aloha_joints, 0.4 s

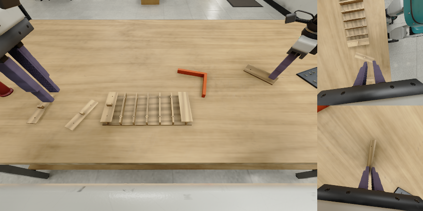R joints 91 50 -87 49 -92 93 -45, 563 -490 35, 0 1 -100, 69 -73 -1, 10. L joints 109 63 -80 121 111 -108 -28, 350 269 168, 1 0 -100, -100 0 -1, 21. Torso joints 209. Base. Camera 142 0 408, 58 0 -82, 0 -100 0
[1.897, 1.100, -1.400, 2.105, 1.942, -1.884, -0.493, 0.16, 1.585, 0.874, -1.516, 0.849, -1.600, 1.629, -0.781, 0.07, 0.209, 0.000, 0.000, 0.000]

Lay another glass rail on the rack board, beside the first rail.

[1.898, 1.099, -1.399, 2.104, 1.943, -1.884, -0.492, 0.16, 1.592, 0.873, -1.518, 0.854, -1.609, 1.631, -0.776, 0.03, 0.209, 0.000, 0.000, 0.000]
